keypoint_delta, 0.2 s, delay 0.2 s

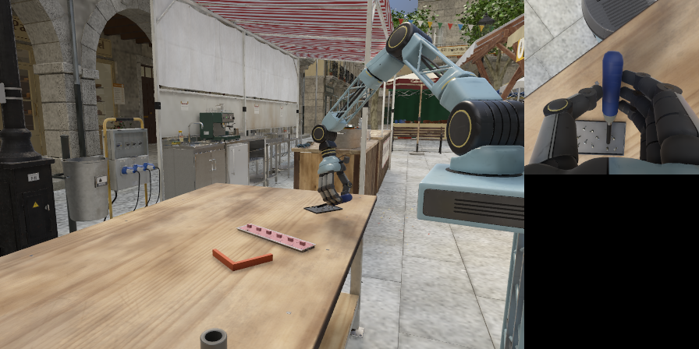R 316 332 1408, 19 92 -34, -87 0 -49, 25, tips 0 -26 175, 30 23 178, 0 23 178, -30 23 178. Base. Camera 1177, 0 16 99, 100 0 0

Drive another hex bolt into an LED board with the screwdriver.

R494499501485500489510500506t500525489i500487496m500486495r500485494 B500500500
